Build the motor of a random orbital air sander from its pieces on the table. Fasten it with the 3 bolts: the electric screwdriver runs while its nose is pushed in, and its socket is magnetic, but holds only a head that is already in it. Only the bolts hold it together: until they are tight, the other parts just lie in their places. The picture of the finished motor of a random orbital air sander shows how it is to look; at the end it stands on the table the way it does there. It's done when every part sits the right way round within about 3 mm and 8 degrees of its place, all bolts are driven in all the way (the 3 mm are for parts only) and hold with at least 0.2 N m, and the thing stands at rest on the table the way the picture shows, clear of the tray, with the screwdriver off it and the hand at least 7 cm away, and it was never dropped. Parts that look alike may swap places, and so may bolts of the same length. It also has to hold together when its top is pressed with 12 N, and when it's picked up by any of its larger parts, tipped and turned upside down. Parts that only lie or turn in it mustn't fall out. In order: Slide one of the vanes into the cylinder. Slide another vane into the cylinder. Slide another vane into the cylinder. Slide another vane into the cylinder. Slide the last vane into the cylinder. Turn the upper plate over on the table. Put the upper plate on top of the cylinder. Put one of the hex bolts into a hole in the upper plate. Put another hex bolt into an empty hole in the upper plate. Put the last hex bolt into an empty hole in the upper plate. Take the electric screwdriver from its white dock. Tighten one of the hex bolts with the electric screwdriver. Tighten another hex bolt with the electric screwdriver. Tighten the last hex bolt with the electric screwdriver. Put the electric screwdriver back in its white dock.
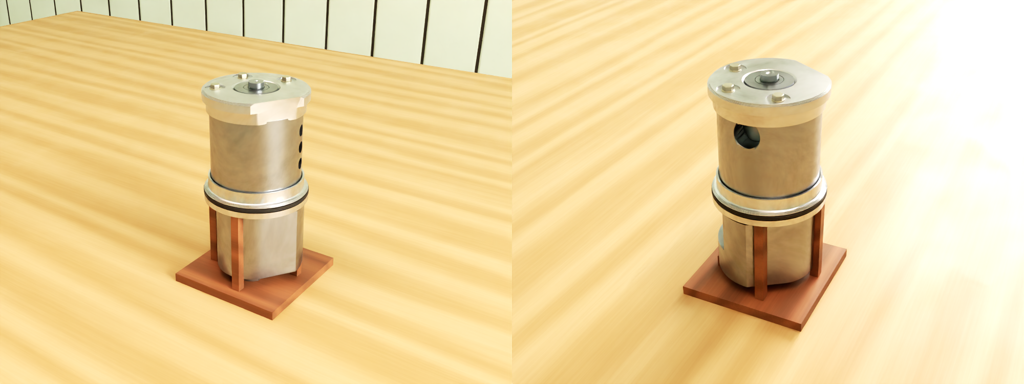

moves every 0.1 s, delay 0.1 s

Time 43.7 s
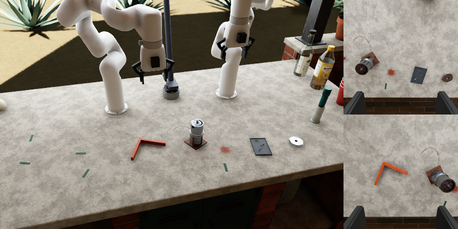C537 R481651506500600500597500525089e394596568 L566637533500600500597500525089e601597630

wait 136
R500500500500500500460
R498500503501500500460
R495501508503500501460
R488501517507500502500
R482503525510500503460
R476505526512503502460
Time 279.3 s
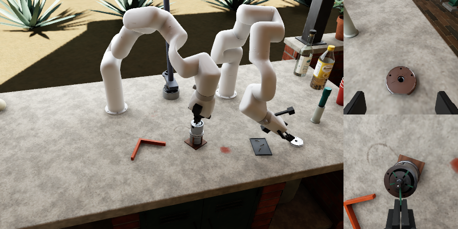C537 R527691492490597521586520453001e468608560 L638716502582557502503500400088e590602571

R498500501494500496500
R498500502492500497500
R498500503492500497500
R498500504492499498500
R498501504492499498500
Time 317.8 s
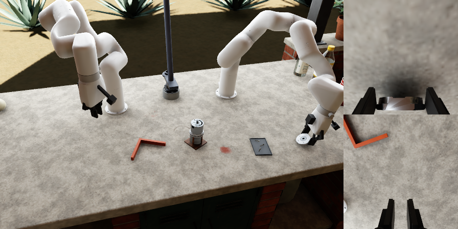C537 R424668472500600500452500412017e382602569 L663725502484599499503500400066e622611579

L500505500501500490500
L502504501500500491500
L501504500
L501504500
hold
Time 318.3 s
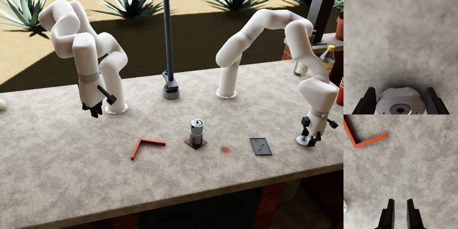C537 R424668472500600500452500412017e382602569 L664727502500600500503500400066e617609577

hold
hold
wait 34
L500500500500500500519
hold
hold
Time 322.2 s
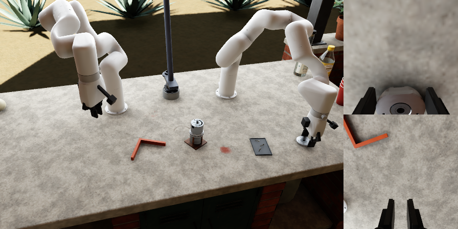C537 R424668472500600500452500412017e382602569 L664728502500600500502500400067e618609577

hold
hold
hold
L500498501
L500495501
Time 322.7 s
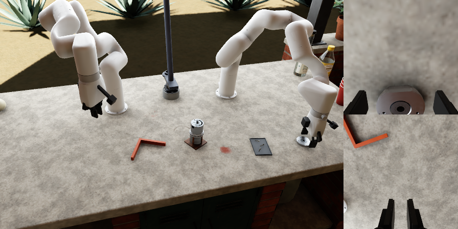C537 R424668472500600500452500412017e382602569 L664728502500600500502500400085e618609577

L501491500500501500500
L500488499500503500500
L500487499500508500493
L499488499500514500500
L498492500500519500500
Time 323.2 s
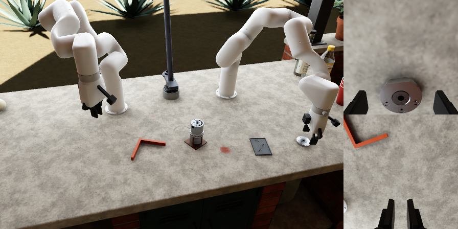C537 R424668472500600500452500412017e382602569 L664723502500600500494500400085e616607579

L498494500500523500500
L496498501500524500500e504499506
L496499501500525500500
L496499501500525500500
L497498500500526500500
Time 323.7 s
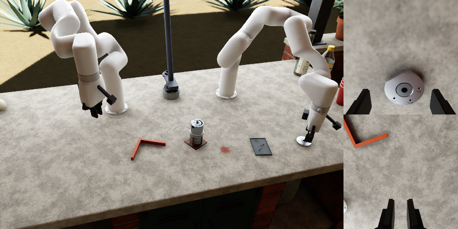C537 R424668472500600500452500412017e381602569 L662721502501600500454500411078e617606581

L497498500500526500500
L497497499500525500500
L495497499500526500500
L497497500500526500500
L498498500500526500500
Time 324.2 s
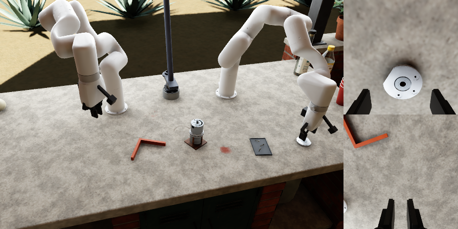C537 R424668472500600500452500412017e382602569 L661719502501600500418500442078e617606583

L497498499500526500500
L497498500500524500500
L497497500500521500500
L498498500500516500500e505501504
L499499500500512500500
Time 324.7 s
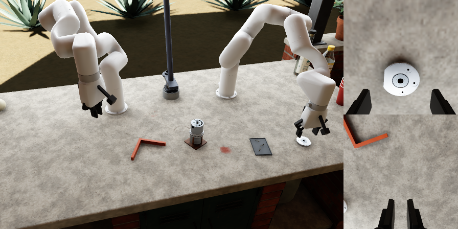C537 R424668472500600500452500412017e382602569 L659718502501600499402501481078e618605585

L499501500501507501500
L499500500
L500500500500500500500
hold
L500500500
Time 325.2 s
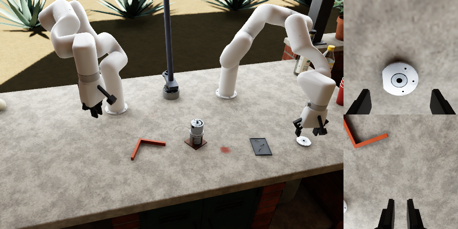C537 R424668472500600500452500412017e382602569 L659718502500600500401500490078e619606586

hold
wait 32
L500501500
L500505500
L500511500
L500517500
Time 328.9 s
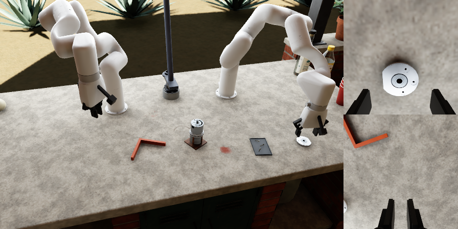C537 R424668472500600500452500412017e382602569 L659719502500600499401500490078e619606586

L501519500
L500519500
L500515500
L499511500
L499505499
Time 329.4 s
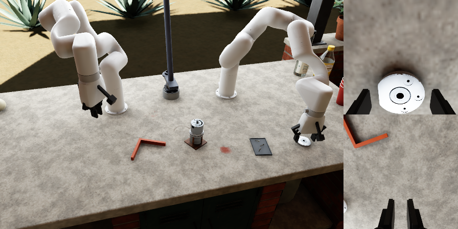C537 R424668472500600500452500412017e382602569 L659728502500600500401500490078e623610583

L500502500
L500501500
hold
L501500500500500500460
L500500500500500500460
L500500500500500500460
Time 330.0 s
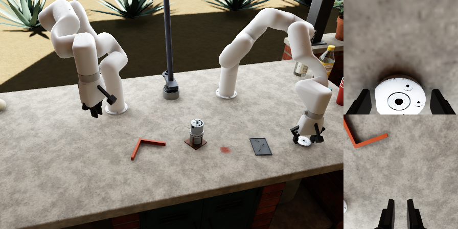C537 R424668472500600500452500412017e382602569 L659729502500600500401500490078e623610583

hold
L500500500500500500460
L500500500500500500460
L500500500500500500490
L500500500500500500490
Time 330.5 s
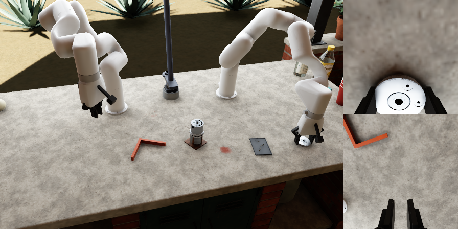C537 R424668472500600500452500412017e382602569 L659729502500600500401500490062e623610583

L500499500500500500490
L500498500
L500495500
L500490499
L500489499
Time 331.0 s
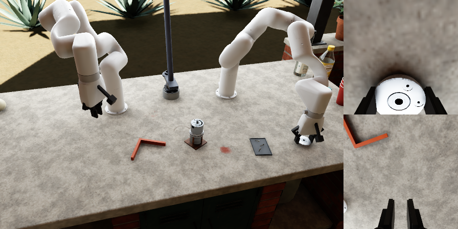C537 R424668472500600500452500412017e382602569 L659728502500600500401500490061e623610583

L500493499
hold
hold
L500499500
hold
hold
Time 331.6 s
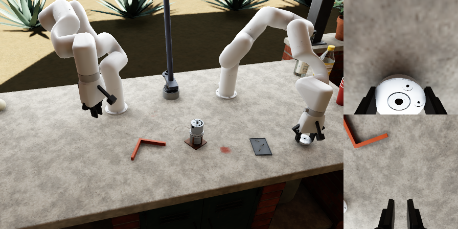C537 R424668472500600500452500412017e382602569 L659726502500600500401500490061e622609584

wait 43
L500497500
L499494501
L494488505
L487484510
L478478515
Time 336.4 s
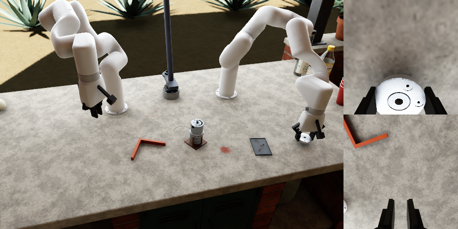C537 R424668472500600500452500412017e382602569 L657722503500600500401500490061e619605586

L468473521
L462472524
L460473528
L460475529
L460474528
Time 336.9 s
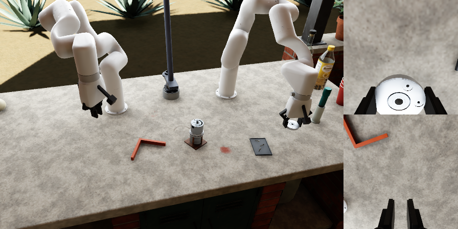C537 R424668472500600500452500412017e382602569 L640709515501600499401501490061e593593596

L460473528
L461472527
L461472526
L459473523e440516531
L456475522
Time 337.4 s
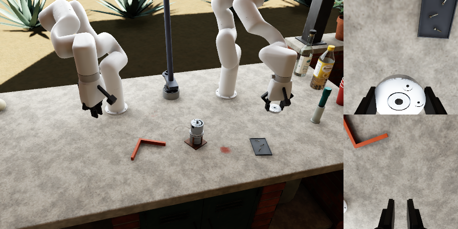C537 R424668472500600500452500412017e382602569 L621697527501600499401501490061e561593606

L455478519
L454482511501499502500
L452485500501498501500e481516525
L452490489501498501500
L451494481500498501500e496505507
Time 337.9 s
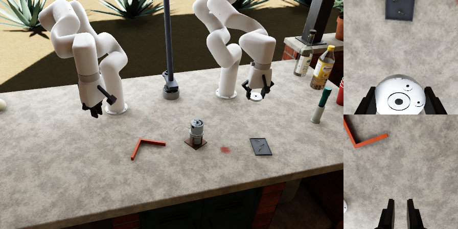C537 R424668472500600500452500412017e382602569 L595686534501600499401501488061e540605624

L451497478500498501500
L450497476499498501500
L451497476499498501500e501498495
L450498475500498501500
L449498474500498500500
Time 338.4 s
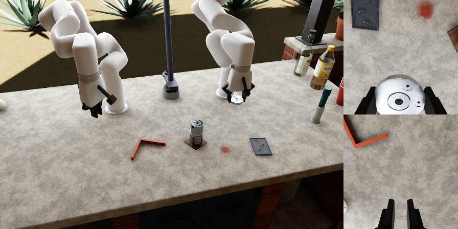C537 R424668472500600500452500412017e382602569 L573685523500600499401500484061e540605624

L450499474499498500500e500497485
L449497474499498500500
L449496474499498500500
L451496474499498501500e497500479
L456499477499498501500
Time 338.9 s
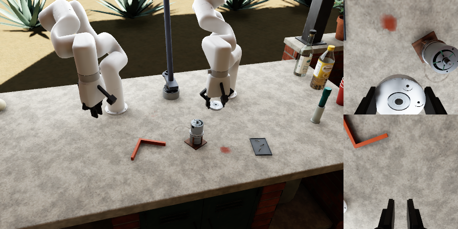C537 R424668472500600500452500412017e381602569 L546684510501600499402501480061e540603615

L463502480499498500500
L472504484499498500500
L483506490
L493505495
L498503499
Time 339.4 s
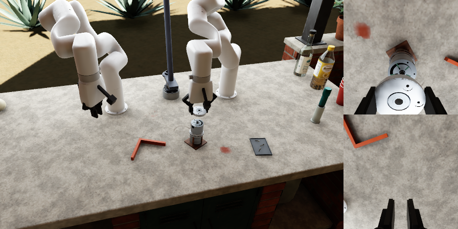C537 R424668472500600500452500412017e381602569 L529685501501600499403500477061e537605606

L500501500
hold
hold
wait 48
L500501500499500501500
L500504500497500502500
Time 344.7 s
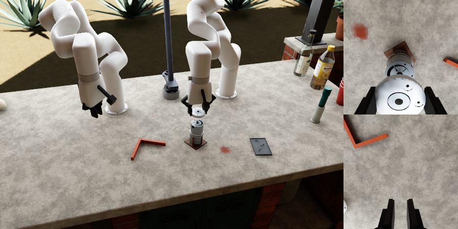C537 R424668472500600500452500412017e382602569 L528686500500600498403500477061e537605606

L500506501496500502500
L500507501495500502500
L500506501495500502500
L501505500495500502500
L500504500495500502500
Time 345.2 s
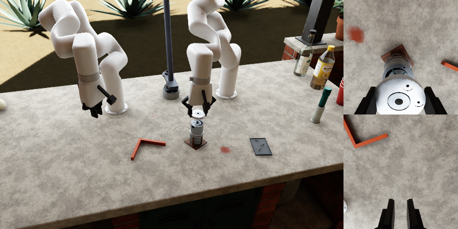C537 R424668472500600500452500412017e382602569 L528689500497599491403495477061e537605609

L500504500495500502500
L501505500495500502500
L501506500495500502500
L500506500495500502500
L500504500495500503500
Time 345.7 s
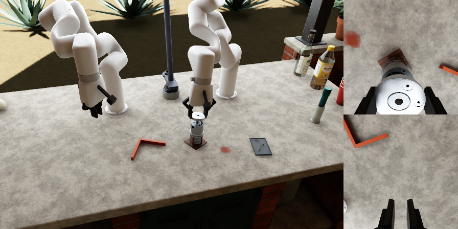C537 R424668472500600500452500412017e382602569 L529692500493598482403489478061e538604613

L500505501496500503500
L501505501496500502500
L500505501496500501500
L500504501497500501500
L499504500498500501500
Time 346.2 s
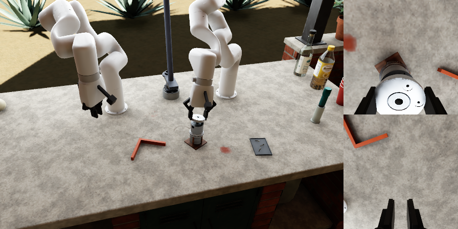C537 R424668472500600500452500412017e382602569 L529694501490596475404484479061e539604616

L499504500
L499503500
L501502500
hold
L500501499
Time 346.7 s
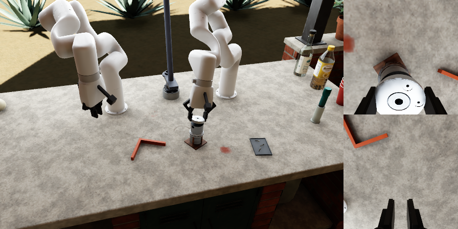C537 R424668472500600500452500412017e382602569 L529696501489596474404483479061e540603616

L499501499
L499501499
L500501499501500500500
L500500499502500499500e496503497
L500500499503500498500
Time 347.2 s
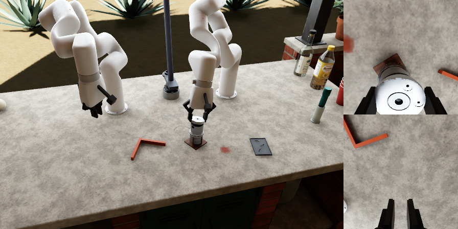C537 R424668472500600500452500412017e382602569 L529697500489596475404483479061e540603615

L499500499504500498500
L499500499505500498500
L499499498506500497500
L499499498506501497500
L499499499506500497500
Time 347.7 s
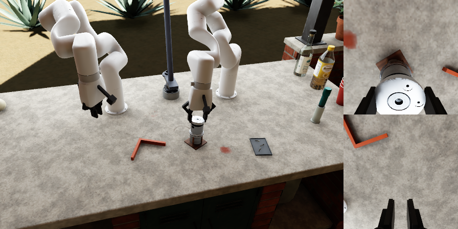C537 R424668472500600500452500412017e382602569 L528697500494599484403490478061e537605611

L499499499506500497500
L499499499506500497500
L499500499505500498500
L499500499505500498500
L499501499504500498500
